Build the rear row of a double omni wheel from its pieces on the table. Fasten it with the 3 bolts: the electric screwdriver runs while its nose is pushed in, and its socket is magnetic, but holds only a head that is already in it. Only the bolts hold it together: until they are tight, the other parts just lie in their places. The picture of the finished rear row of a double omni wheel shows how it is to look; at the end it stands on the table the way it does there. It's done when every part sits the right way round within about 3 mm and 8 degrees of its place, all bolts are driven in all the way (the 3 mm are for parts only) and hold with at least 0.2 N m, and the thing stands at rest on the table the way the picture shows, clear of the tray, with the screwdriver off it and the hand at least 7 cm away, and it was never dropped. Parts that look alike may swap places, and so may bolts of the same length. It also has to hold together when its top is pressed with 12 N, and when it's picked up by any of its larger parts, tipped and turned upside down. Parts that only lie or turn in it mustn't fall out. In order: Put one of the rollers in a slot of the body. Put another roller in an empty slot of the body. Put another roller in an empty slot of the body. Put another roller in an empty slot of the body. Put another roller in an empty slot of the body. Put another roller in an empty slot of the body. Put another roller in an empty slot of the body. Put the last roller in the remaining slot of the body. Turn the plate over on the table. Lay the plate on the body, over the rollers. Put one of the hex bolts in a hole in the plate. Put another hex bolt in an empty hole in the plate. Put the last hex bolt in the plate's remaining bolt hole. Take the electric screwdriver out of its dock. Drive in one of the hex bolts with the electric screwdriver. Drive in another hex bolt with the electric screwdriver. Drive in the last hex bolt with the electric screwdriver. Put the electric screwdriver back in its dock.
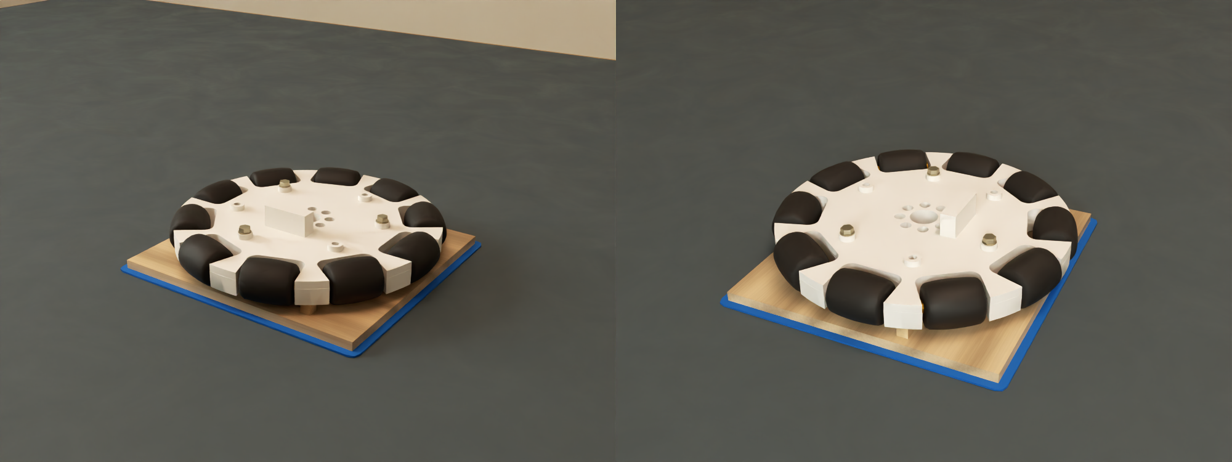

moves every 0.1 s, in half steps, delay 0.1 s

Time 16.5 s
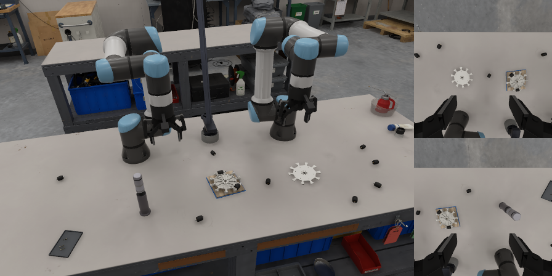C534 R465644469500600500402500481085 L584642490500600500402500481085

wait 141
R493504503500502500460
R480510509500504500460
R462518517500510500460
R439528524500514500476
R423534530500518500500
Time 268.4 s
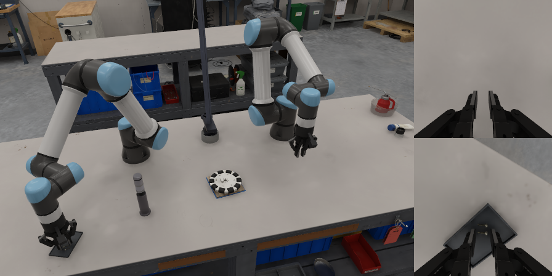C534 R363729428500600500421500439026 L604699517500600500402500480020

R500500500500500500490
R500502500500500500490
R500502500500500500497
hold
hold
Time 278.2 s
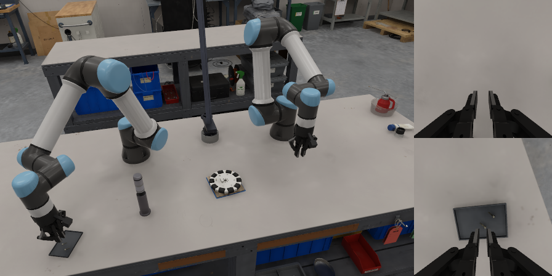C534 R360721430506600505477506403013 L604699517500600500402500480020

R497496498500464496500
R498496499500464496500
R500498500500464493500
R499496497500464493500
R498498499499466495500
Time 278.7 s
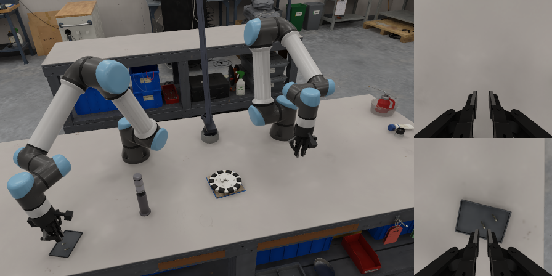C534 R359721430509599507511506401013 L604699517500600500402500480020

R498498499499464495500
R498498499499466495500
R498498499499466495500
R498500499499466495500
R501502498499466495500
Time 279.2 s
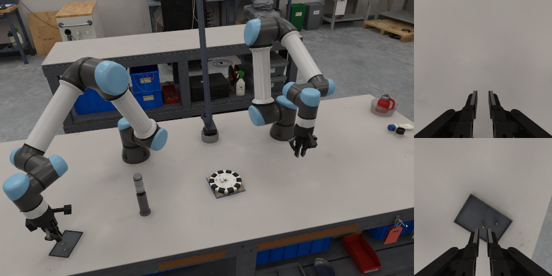C534 R359720429511599509543503410013 L604699517500600500402500480020

R500504500499472495500
R500508500499478495500
R500510500499486497500
R500510500499492497500
hold
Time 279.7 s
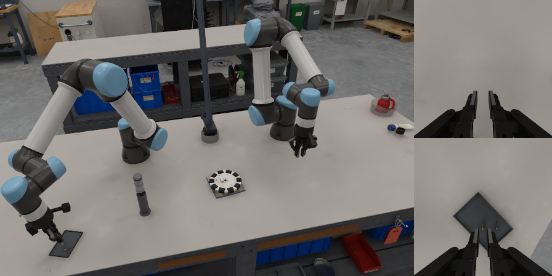C534 R359722429513599511562500421013 L604699517500600500402500480020

hold
hold
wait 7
R500510500500502500500
R499524502500504500500
R501528503502506501500
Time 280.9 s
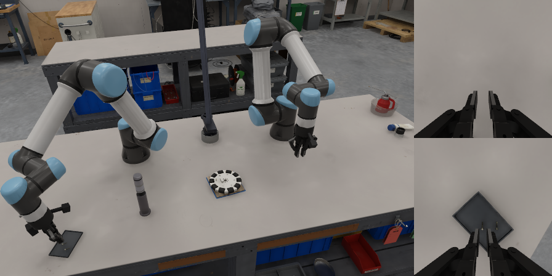C534 R359723429514599510562500421013 L604699517500600500402500480020

R500522500
R499514497
R500510500
R502508501
R502506501
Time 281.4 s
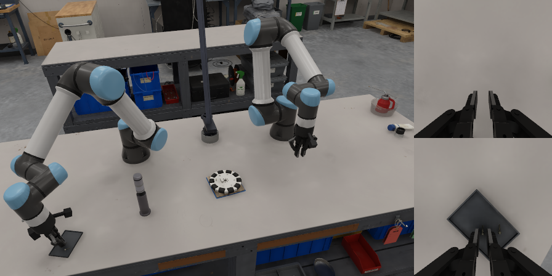C534 R359728429514598511560500420013 L604699517500600500402500480020

R500504500
R500504500498500499494
R500504500500500500494
R500504500500500500494
hold
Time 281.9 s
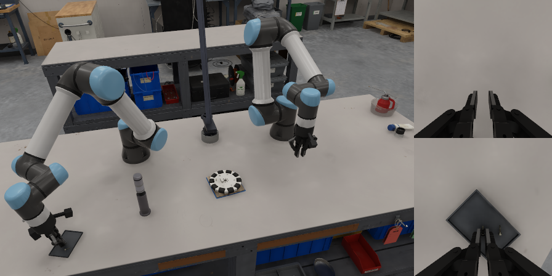C534 R359729429514599510560500420006 L604699517500600500402500480020

hold
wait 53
R504496500
R509482501501502503500
R526466504501504505500
R553458509504508512500
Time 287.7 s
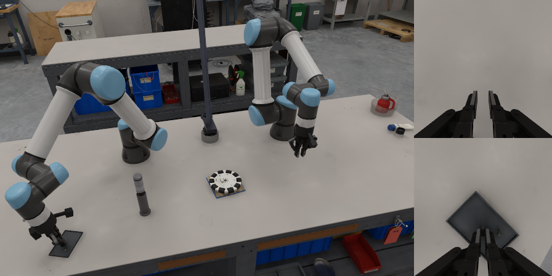C534 R360727429513599510559501419006 L604699517500600500402500480020

R580464511506510518500
R593474512505512522500
R601482515504514524500
R599488518504514524500
R601490519505512522500
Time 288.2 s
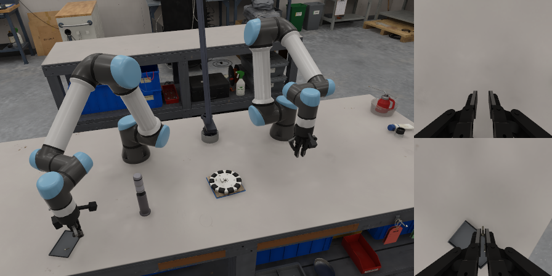C534 R381719432498599513549512414006 L604699517500600500402500480020

R604488514505512522500
R605490512503514523500
R602492513503514523500
R600494516503512523500
R599492518502512524500
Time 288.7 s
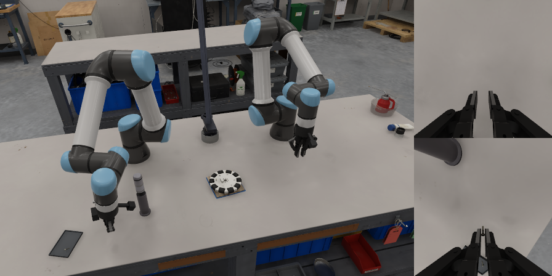C534 R406716436481597517536523410006 L604699517500600500402500480020

R597490521502514524500
R594490527500514523500
R593492531500512523500
R594490534500512523500
R598490536500512523500
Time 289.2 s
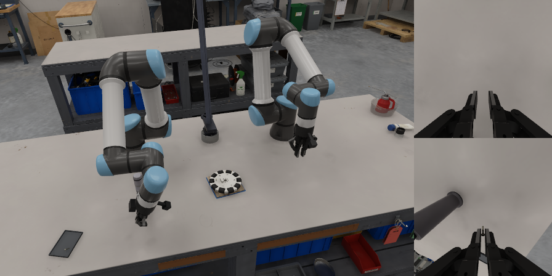C534 R435714443460589522516530406006 L604699517500600500402500480020

R604492537499512525500
R602492541499512525500
R599492548499512525500
R592496549497512524500
R589500549496512526500
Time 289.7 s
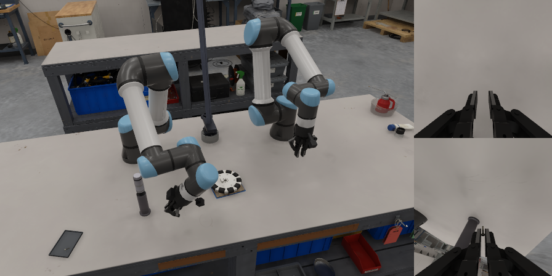C534 R463711454442578525499530405006 L604699517500600500402500480020

R589502549496512526500
R589504549497510524500
R589504554496510526500
R586504559496510526500
R584506562496510526500
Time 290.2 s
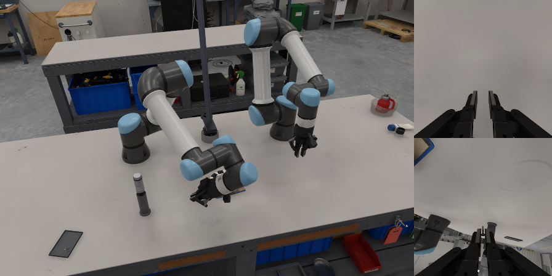C534 R487711468428563528483523404006 L604699517500600500402500480020

R584506565496508526500
R584504562494508525500
R583504560494508525500
R580508560493508526500
R577512558493508526500
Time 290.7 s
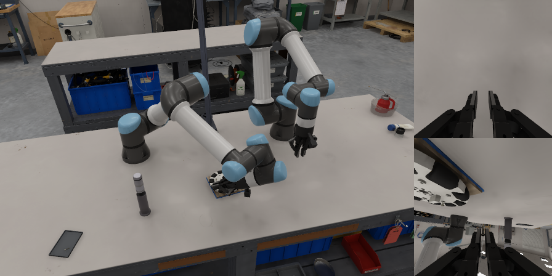C534 R511712485417547529473511404006 L604699517500600500402500480020

R573516554495506523500
R559520545498504520500
R538524530499504513500
R518528516500504507500
R506522506
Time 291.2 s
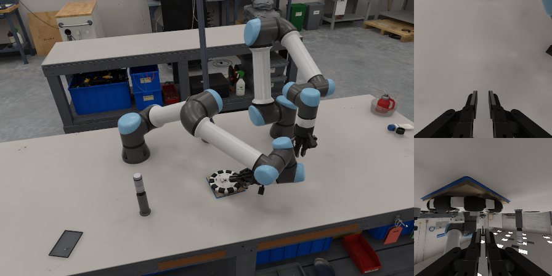C534 R528716498410533530469500405006 L604699517500600500402500480020

hold
R498504499
hold
hold
hold
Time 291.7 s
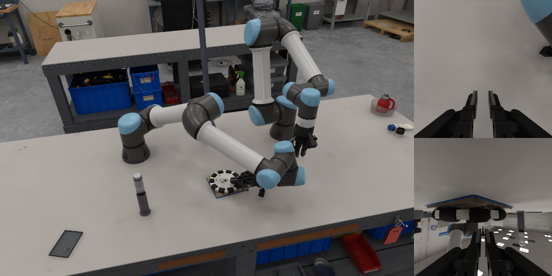C534 R528719498410532531467501405006 L604699517500600500402500480020

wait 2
R500504500499500502500
R500508500
R500512500
R500510500
R500508500
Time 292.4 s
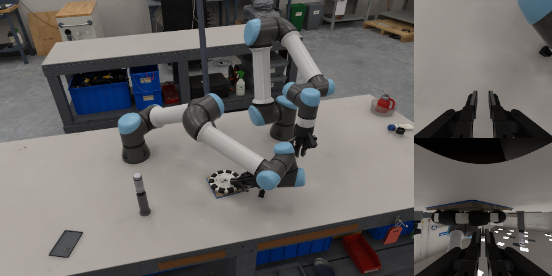C534 R528720498410532531467500406006 L604699517500600500402500480020

R502504501
R502504501
hold
R500504500
hold
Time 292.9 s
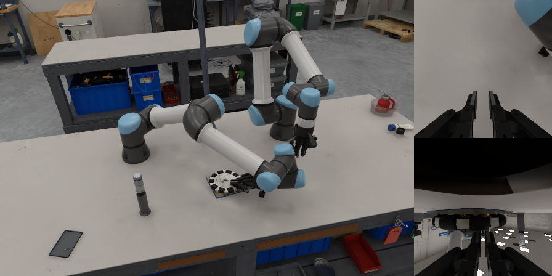C534 R529722498410531531467500406006 L604699517500600500402500480020

R500502500
R500502500
hold
R499502502
R500502500
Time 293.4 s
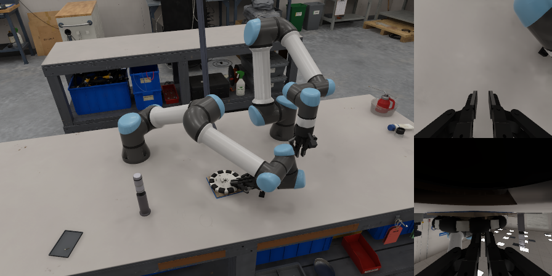C534 R529723498410531531467500406006 L604699517500600500402500480020

R498502499
R498502499
R498502499
hold
R500500500500500500506
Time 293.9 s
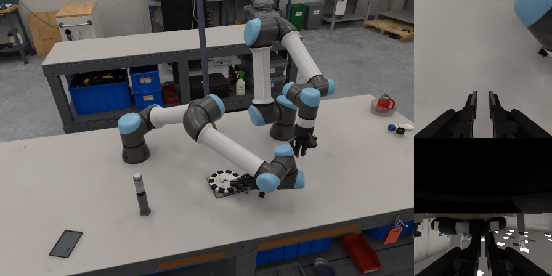C534 R528723498410531531467500406006 L604699517500600500402500480020

hold
hold
hold
hold
hold
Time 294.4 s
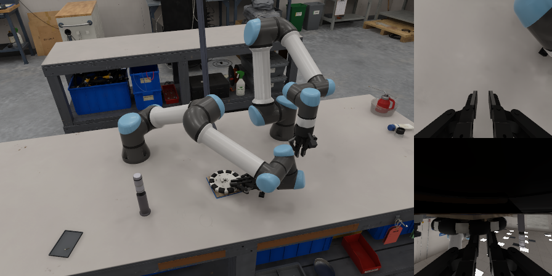C534 R528723498410531531467500406013 L604699517500600500402500480020

hold
hold
R501496498
R504492498
R504490498
